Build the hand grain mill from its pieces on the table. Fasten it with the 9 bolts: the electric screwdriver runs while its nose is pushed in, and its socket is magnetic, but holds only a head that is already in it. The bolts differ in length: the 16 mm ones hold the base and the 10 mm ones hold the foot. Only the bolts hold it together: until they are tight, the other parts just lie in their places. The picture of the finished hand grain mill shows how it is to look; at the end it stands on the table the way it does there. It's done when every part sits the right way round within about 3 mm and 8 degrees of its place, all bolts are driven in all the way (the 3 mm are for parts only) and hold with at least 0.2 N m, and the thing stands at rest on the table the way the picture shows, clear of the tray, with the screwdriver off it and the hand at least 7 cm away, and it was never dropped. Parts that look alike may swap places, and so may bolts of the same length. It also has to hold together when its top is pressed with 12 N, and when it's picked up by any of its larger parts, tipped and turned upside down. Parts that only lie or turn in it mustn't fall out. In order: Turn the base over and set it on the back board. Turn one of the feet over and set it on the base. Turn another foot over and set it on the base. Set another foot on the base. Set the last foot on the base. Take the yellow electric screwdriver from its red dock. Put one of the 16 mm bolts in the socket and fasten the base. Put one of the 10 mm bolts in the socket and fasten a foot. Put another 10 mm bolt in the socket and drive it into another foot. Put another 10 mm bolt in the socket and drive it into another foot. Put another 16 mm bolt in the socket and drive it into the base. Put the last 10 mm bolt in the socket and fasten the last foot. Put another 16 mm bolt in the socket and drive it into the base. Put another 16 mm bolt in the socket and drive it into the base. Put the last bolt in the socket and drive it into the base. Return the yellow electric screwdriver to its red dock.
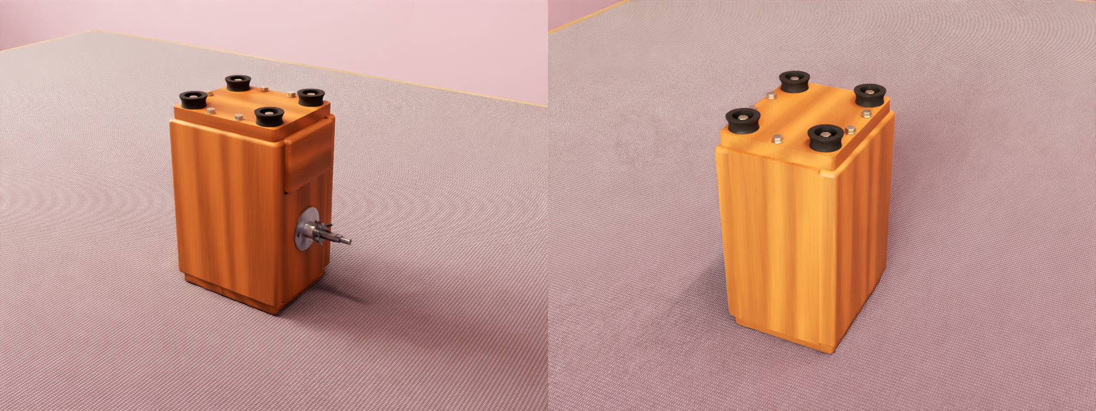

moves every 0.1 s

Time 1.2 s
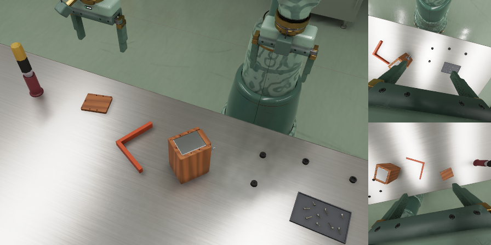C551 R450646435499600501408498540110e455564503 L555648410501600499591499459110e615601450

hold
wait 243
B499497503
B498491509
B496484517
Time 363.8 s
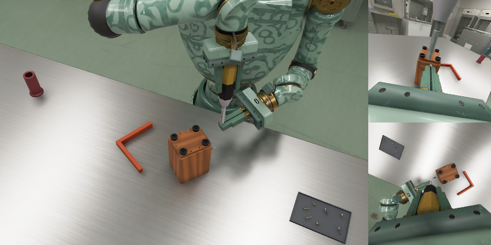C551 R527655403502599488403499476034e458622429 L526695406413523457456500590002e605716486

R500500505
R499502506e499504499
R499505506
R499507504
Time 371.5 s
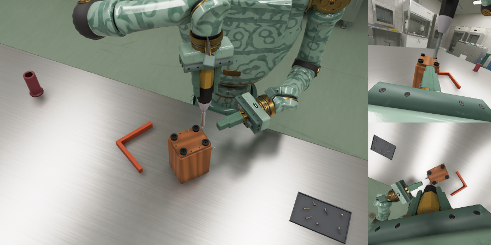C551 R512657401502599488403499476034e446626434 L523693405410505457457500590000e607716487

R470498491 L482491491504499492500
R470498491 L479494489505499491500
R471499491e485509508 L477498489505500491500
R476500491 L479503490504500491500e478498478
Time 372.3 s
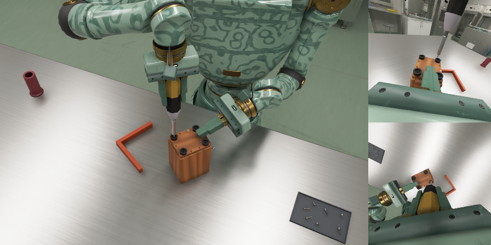C551 R495658395502599488403499476034e437631439 L510694398413527458456500590000e592715474

L500509501
L500512501
L500514500501500498500
hold
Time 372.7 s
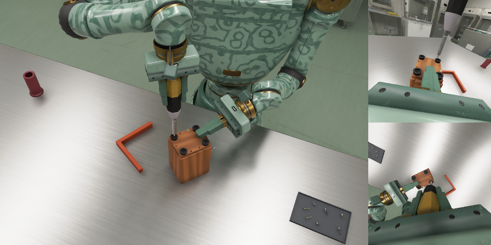C551 R495657395502599488403499476034e437631439 L510694398413524457456500590000e593715475

L500515500
hold
hold
hold
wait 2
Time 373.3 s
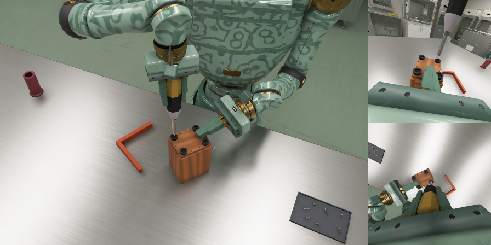C551 R495658395502599488403499476034e437631439 L510694398413522457456500590000e593715475

hold
hold
L500516500
L500517500e497500505
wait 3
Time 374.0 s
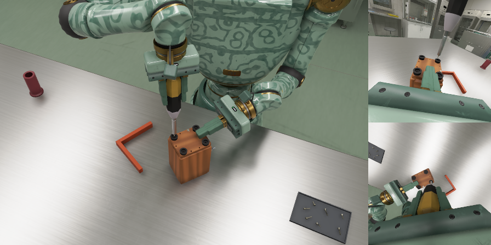C551 R495657395502599488403499476034e437631439 L510694398413522457456500590000e592715476

hold
hold
hold
hold
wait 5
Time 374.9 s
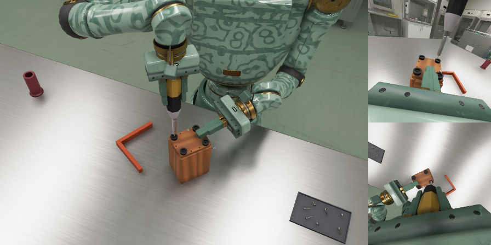C551 R495657395502599488403499476034e437631439 L510694398413522457456500590000e592715476

hold
hold
hold
hold
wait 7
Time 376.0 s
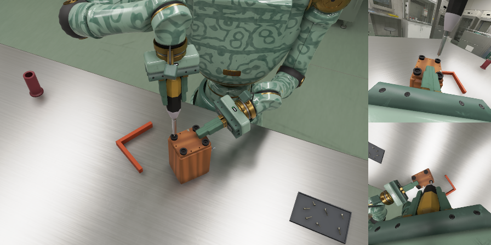C551 R495657395502599488403499476034e437631439 L510694398413522457456500590000e592715476

hold
hold
hold
hold
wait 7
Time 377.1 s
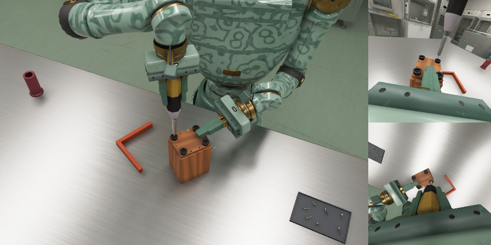C551 R495657395502599488403499476034e437631439 L510694398413522457456500590000e592715476

hold
hold
hold
hold
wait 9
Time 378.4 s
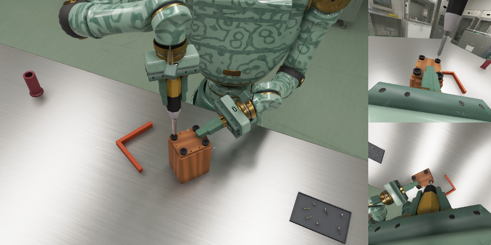C551 R495657395502599488403499476034e437631439 L510694398413522457456500590000e592715476

hold
hold
hold
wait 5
R499500500
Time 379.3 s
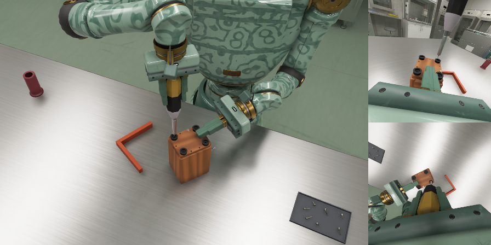C551 R495657395502599488403499476034e437631439 L510694398413522457456500590000e592715476

R499501501
R499503501
R499504501
R499505500
